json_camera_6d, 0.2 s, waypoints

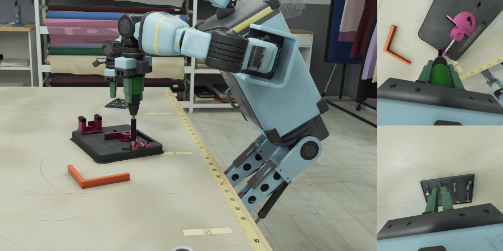R -336 -137 2026, -4 96 28, 9 -28 96, 11. L -163 -83 1351, -4 96 27, 60 -20 77, 36. Base. Camera 488, 4 -96 -28
{"right": {"position": [-0.336, -0.137, 2.026], "rotation": [-0.995, -0.063, 0.077, 0.092, -0.278, 0.956], "gripper": 0.011}, "left": {"position": [-0.163, -0.083, 1.351], "rotation": [-0.797, -0.194, 0.572, 0.603, -0.197, 0.774], "gripper": 0.036}, "base": [0.000, 0.000, 0.000]}

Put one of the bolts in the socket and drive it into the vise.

{"right": {"position": [-0.336, -0.137, 2.026], "rotation": [-0.995, -0.063, 0.077, 0.092, -0.279, 0.956], "gripper": 0.011}, "left": {"position": [-0.163, -0.083, 1.348], "rotation": [-0.797, -0.195, 0.571, 0.602, -0.200, 0.773], "gripper": 0.000}, "base": [0.000, 0.000, 0.000]}
